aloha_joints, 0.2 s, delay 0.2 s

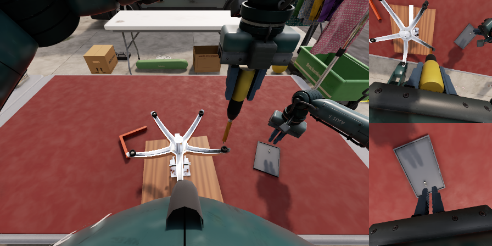R joints 55 51 -66 72 -103 79 -132, 507 -366 75, -2 11 -99, 52 85 8, 9. L joints 113 -6 -87 76 -68 96 82, 382 -115 402, 0 1 -100, -3 -100 -1, 34. Torso joints 437. Base. Head 0 47. Camera 109 0 604, 68 0 -73, 0 -100 0
[1.971, -0.105, -1.518, 1.320, -1.184, 1.679, 1.427, 0.31, 0.963, 0.898, -1.146, 1.262, -1.793, 1.381, -2.307, 0.08, 0.437, 0.000, 0.000, 0.000, 0.001, 0.821]

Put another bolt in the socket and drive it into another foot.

[1.971, -0.113, -1.519, 1.355, -1.176, 1.663, 1.490, 0.00, 0.947, 0.856, -1.207, 1.213, -1.904, 1.318, -2.398, 0.08, 0.437, 0.000, 0.000, 0.000, 0.002, 0.821]
